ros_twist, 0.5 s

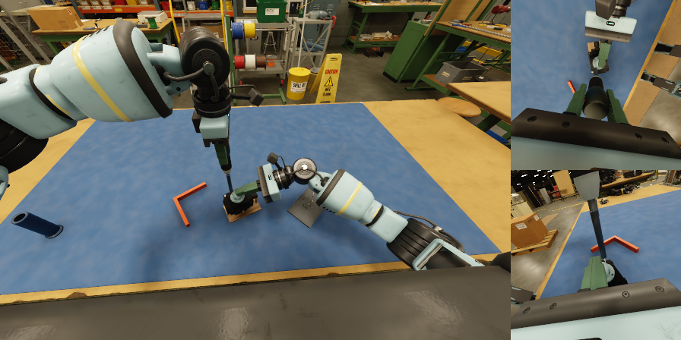R 470 24 887, -9 95 -29, 100 9 0, 0. L 482 52 1046, 0 0 -100, -100 0 0, 35. Base. Head -4 50. Camera 173 -6 1344, 64 -5 -76, -7 -100 0

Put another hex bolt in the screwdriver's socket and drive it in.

right_twist: {linear: {x: 0.000, y: 0.000, z: 0.000}, angular: {x: 0.00, y: 0.00, z: 0.00}}
right_gripper: {position: 0.000}
left_twist: {linear: {x: 0.000, y: 0.001, z: -0.007}, angular: {x: 0.00, y: 0.00, z: 0.00}}
left_gripper: {position: 0.000}
cmd_vel: {linear: {x: 0.000, y: 0.000}, angular: {z: 0.000}}
head: {pan: 0.00, tilt: 0.00}
